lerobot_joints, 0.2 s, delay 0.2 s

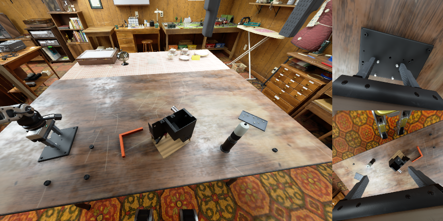R joints 129 33 -78 98 -50 115 -102, 319 -122 521, 0 0 -100, 0 100 0, 110. L joints 77 61 -120 46 -63 56 -96, 422 583 22, 0 0 -100, -96 -27 0, 68. Torso joints 437. Base. Head 0 46. Camera 121 0 551, 70 0 -72, 0 -100 0
{"right_j1.pos": 128.5, "right_j2.pos": 33.1, "right_j3.pos": -77.5, "right_j4.pos": 97.8, "right_j5.pos": -49.6, "right_j6.pos": 115.1, "right_j7.pos": -102.2, "right_grip.pos": 100, "left_j1.pos": 76.6, "left_j2.pos": 61.1, "left_j3.pos": -120.3, "left_j4.pos": 45.9, "left_j5.pos": -62.8, "left_j6.pos": 56.2, "left_j7.pos": -96.0, "left_grip.pos": 61, "t1.pos": 436.5, "forward.pos": 0.0, "left.pos": 0.0, "turn_left.pos": 0.0, "pan.pos": 0.0, "tilt.pos": 45.9}

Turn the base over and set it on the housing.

{"right_j1.pos": 128.3, "right_j2.pos": 33.1, "right_j3.pos": -77.5, "right_j4.pos": 97.9, "right_j5.pos": -49.7, "right_j6.pos": 114.8, "right_j7.pos": -102.2, "right_grip.pos": 100, "left_j1.pos": 76.8, "left_j2.pos": 61.3, "left_j3.pos": -120.2, "left_j4.pos": 46.1, "left_j5.pos": -63.0, "left_j6.pos": 56.3, "left_j7.pos": -96.2, "left_grip.pos": 43, "t1.pos": 436.5, "forward.pos": -0.1, "left.pos": 0.0, "turn_left.pos": 0.0, "pan.pos": 0.0, "tilt.pos": 45.9}
